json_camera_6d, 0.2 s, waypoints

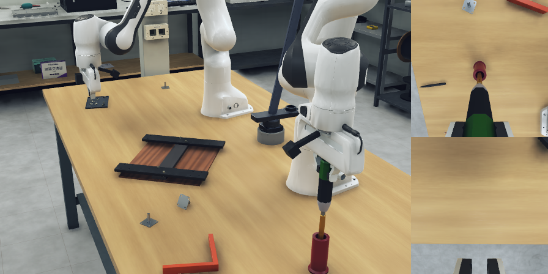R -420 -159 1989, 1 92 39, 38 36 -85, 16. L 264 75 1175, -1 92 38, -37 -36 86, 30. Camera 789, -1 -92 -39
{"right": {"position": [-0.420, -0.159, 1.989], "rotation": [0.925, -0.155, 0.346, 0.379, 0.358, -0.853], "gripper": 0.016}, "left": {"position": [0.264, 0.075, 1.175], "rotation": [-0.927, 0.134, -0.350, -0.375, -0.358, 0.855], "gripper": 0.030}}

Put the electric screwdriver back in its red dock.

{"right": {"position": [-0.420, -0.159, 1.989], "rotation": [0.925, -0.155, 0.347, 0.380, 0.358, -0.853], "gripper": 0.016}, "left": {"position": [0.265, 0.102, 1.187], "rotation": [-0.927, 0.134, -0.351, -0.376, -0.357, 0.855], "gripper": 0.000}}
